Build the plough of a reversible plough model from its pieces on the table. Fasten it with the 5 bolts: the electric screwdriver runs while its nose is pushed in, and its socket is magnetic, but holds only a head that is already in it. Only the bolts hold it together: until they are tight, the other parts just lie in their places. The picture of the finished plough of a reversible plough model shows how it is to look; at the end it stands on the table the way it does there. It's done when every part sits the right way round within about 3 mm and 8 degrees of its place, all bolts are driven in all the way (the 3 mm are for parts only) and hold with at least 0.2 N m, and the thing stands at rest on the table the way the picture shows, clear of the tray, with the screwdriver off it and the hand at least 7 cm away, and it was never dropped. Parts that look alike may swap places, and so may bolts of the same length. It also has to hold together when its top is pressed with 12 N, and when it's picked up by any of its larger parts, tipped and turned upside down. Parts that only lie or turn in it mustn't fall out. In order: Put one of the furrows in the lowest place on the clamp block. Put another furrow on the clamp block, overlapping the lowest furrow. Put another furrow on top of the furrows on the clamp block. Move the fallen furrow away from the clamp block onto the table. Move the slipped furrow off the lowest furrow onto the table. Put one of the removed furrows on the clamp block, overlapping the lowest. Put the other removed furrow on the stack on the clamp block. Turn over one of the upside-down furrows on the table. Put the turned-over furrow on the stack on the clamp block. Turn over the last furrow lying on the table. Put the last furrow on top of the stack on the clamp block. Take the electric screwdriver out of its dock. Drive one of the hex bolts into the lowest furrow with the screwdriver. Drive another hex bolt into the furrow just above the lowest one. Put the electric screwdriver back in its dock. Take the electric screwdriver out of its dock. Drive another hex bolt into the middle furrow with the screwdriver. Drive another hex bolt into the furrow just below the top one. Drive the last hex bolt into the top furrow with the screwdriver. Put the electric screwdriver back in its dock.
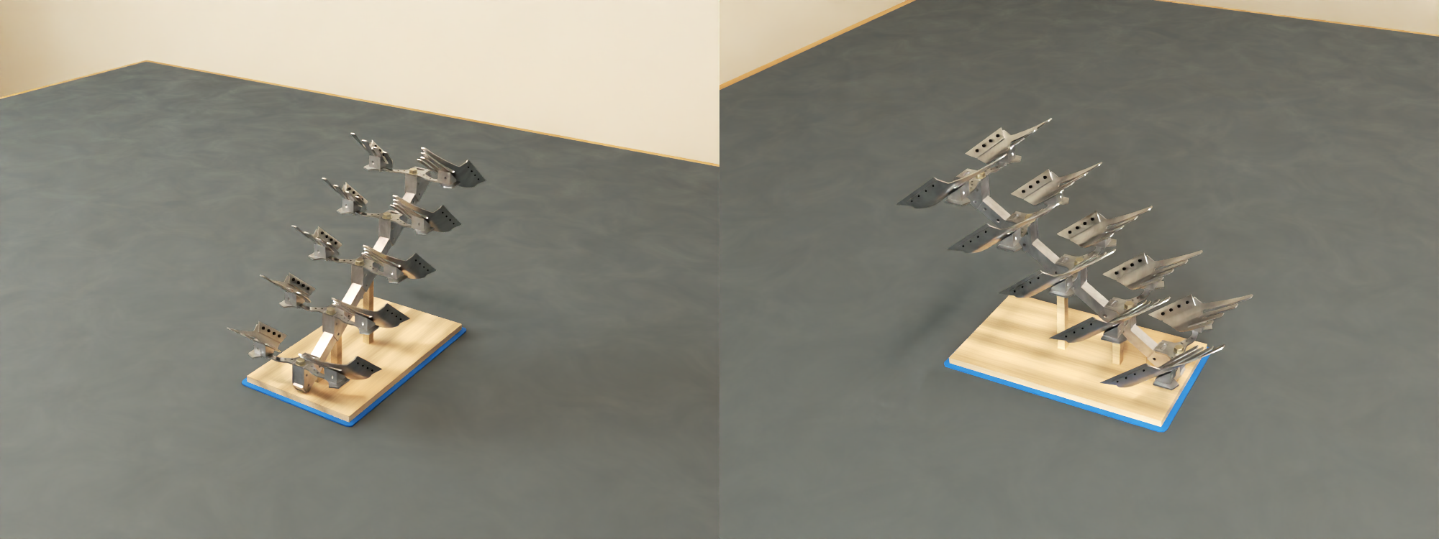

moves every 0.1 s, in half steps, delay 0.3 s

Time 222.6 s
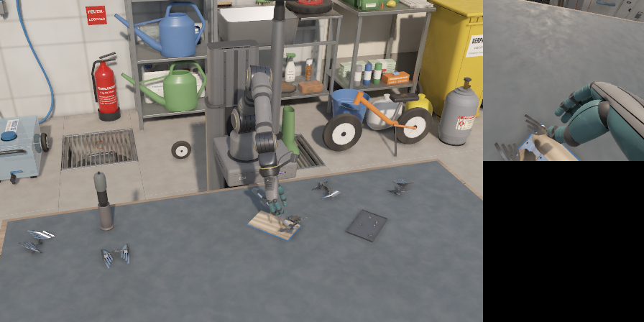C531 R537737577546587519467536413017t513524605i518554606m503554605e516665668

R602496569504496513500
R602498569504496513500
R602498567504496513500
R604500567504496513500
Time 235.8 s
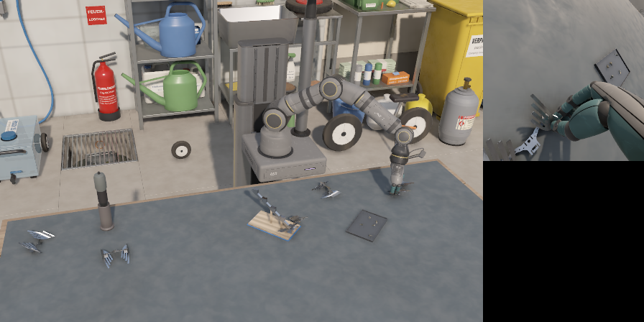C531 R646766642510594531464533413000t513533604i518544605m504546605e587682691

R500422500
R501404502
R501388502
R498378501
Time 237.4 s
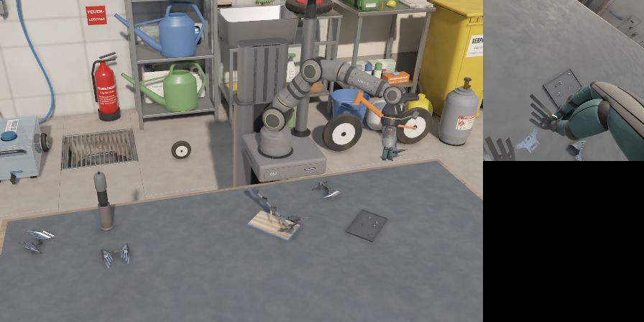C531 R628723633513595530465532412000t514533604i518544605m504545605e568665694

R377500432496500493500
R377500432496500495500t501510496
R376500435496502495500i499494498
R376500435494502493500
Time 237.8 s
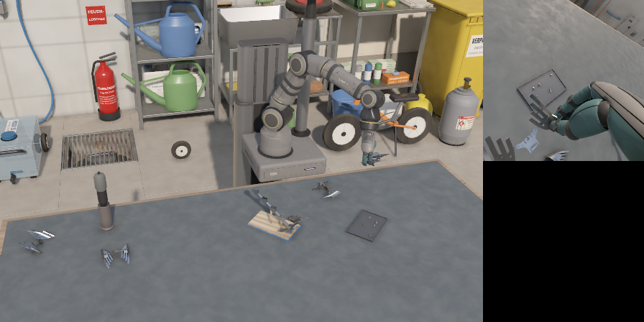C531 R609723623517595527466532412000t514533604i518544605m504545605e557660695

R377500437
R377500437494500493500i499493497
R379500436496500493500
R378500434496500493500
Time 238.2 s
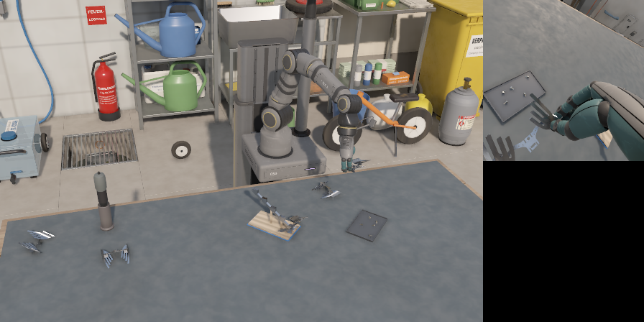C531 R590723613521594525467531411000t514534604i518544605m504545605e551658695

R377500437496502493500
R375500439495502495500
R376498441494502493500
R378496441
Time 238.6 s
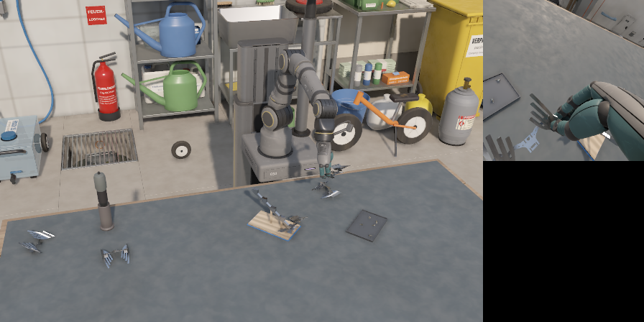C531 R571723603524594523468530410000t514533604i517544605m504545605e548658692

R377498439496500493500
R382504439496500493500
R393516445494500493500
R411530454
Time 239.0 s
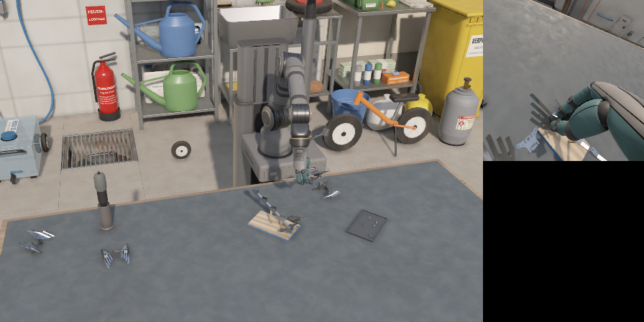C531 R552723593528594521468529410000t514533604i517544605m504545605e546660687

R435550466
R459568478498502499500
R478586489
R492592494
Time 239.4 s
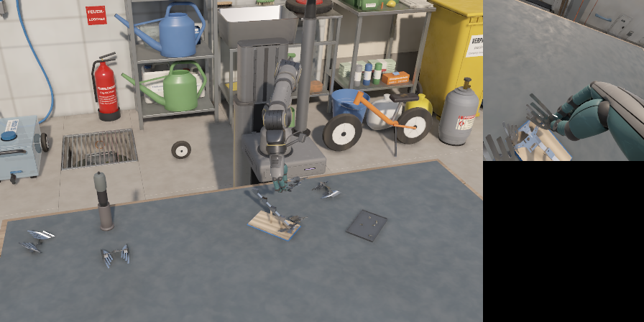C531 R535725584531593519469529409000t514533604i517544605m504545605e542664677

R497588497e506518476
R499576498500500500500
R502558499
R500538500
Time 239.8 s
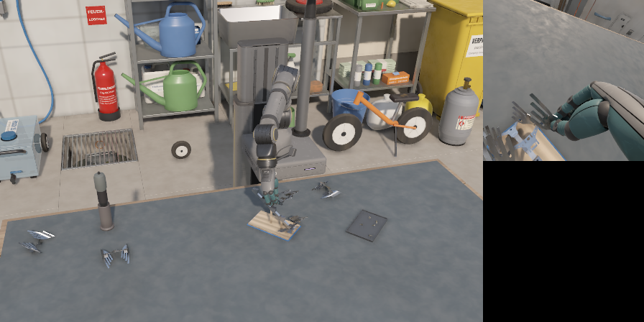C531 R530737581532593518469528409000t514533604i517544605m504545605e541667672

hold
R500508500
hold
hold
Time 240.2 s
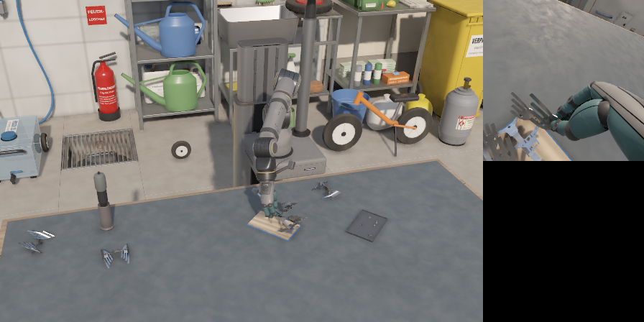C531 R530747581532593518469528409000t514533604i517544605m504545605e541669669

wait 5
R498500501
hold
hold
Rm499497499
hold
hold
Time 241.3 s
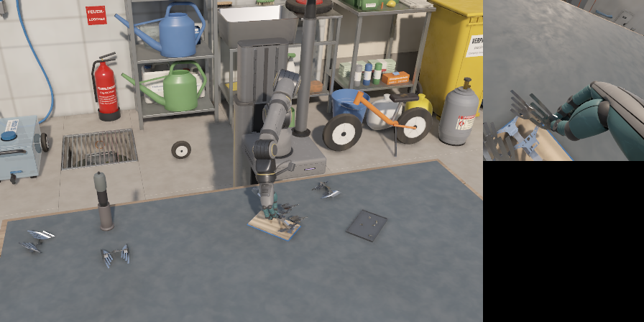C531 R530749581532593518469528409000t514533604i517544605m504545605e541670669

Rm500498499
hold
hold
Rt500510496
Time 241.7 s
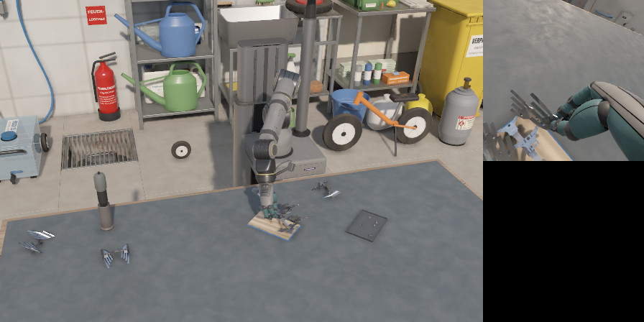C531 R530749581532593518469528409000t514533604i517544605m503545605e541670669

hold
hold
Ri500494498
hold
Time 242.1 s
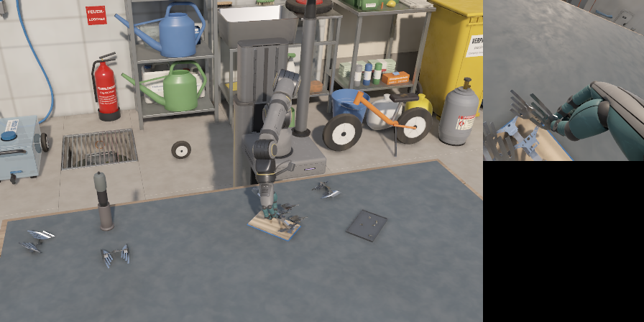C531 R530749581532593518469528409000t513533604i517544605m503545605e541670669

Rt501510497
hold
hold
hold
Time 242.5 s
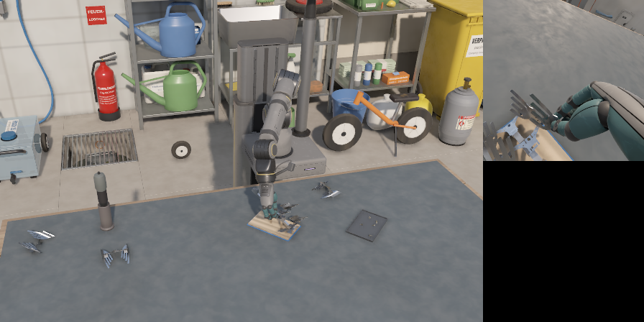C531 R530749581532593518469528409000t513533604i518544605m503545605e541670669

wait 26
Ri499493497
hold
hold
hold
hold
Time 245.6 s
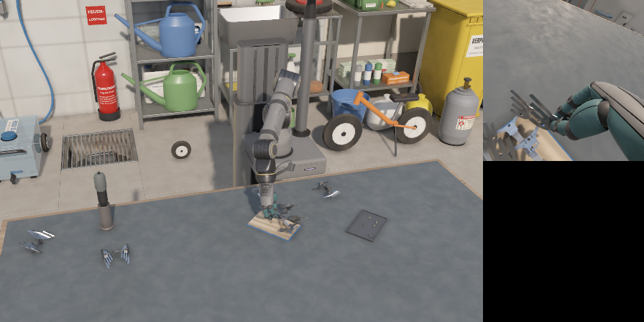C531 R530749581532593518469528409000t513533604i518544605m503545605e541670669

hold
hold
hold
hold
Rt501510496
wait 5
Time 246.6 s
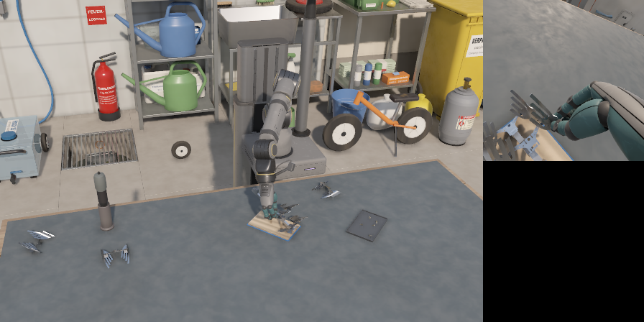C531 R530749581532593518469528409000t513533604i518544605m503545605e541670669

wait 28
Rt500510496
hold
R502506499507498504500
R502514499517498508500
R503522497526496511500
R501526498528496513500
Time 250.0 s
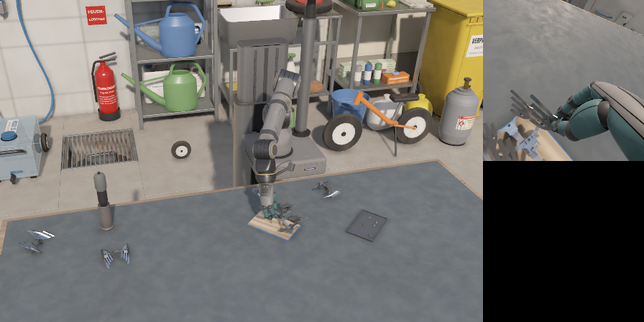C531 R530749581532593518469528409000t513533604i518544605m503545605e541670669

R503522497522496511500
R501518498512498507500
R502510499
R500506500
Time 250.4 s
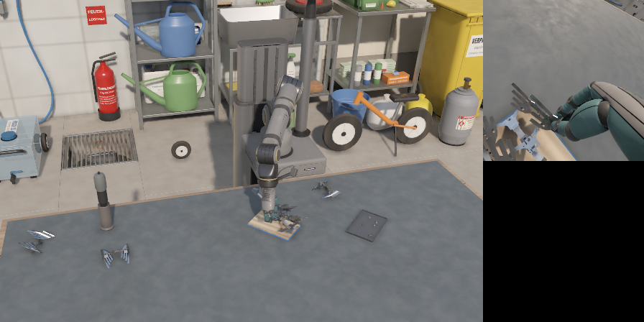C531 R530752581526592530469538413000t513533604i518544605m503545605e543674665

R501502502t501510497
R501502502
R501500504
hold
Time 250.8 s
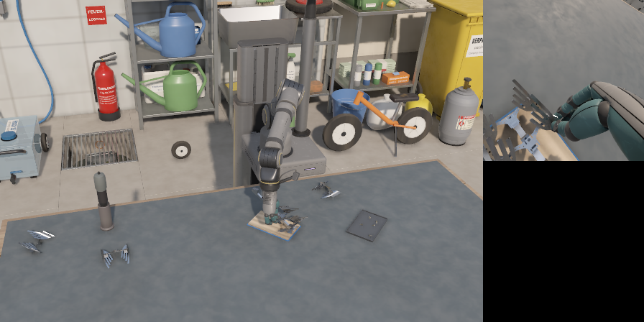C531 R530754581524591534469540414000t513533604i518544605m503545605e544676662

R501500502499500498500
hold
hold
R498500499
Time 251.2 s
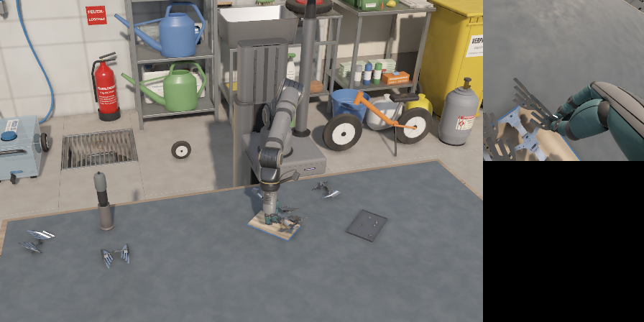C531 R530754582524591534469540414000t513533604i518544605m503545605e544676663

hold
R498500499499500498500
hold
Rt501510496
Ri500494498
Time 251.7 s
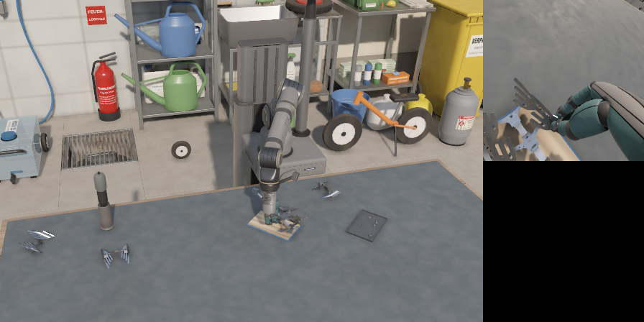C531 R530754582524591533469540414000t513533604i518544605m503545605e544676663

hold
hold
hold
hold
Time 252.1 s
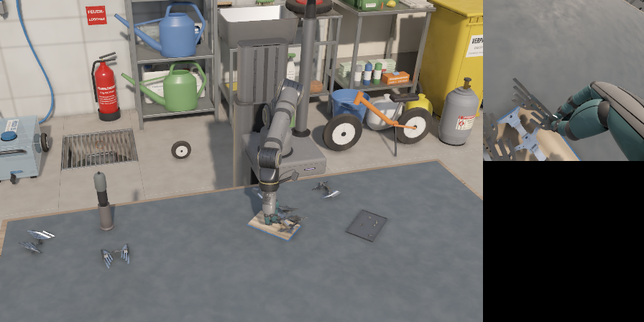C531 R530754582525591533469540414000t513533604i518544605m503545605e544676663

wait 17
Rt501510496
Ri499493497
hold
hold
Rm501497499
Rt502510497
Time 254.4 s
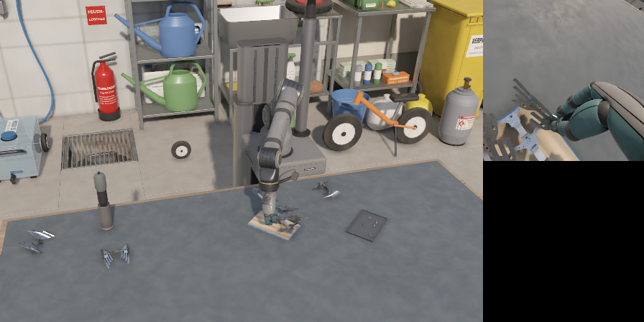C531 R530754582525591533469540414000t513533604i518544605m503545605e544676663

hold
hold
hold
hold
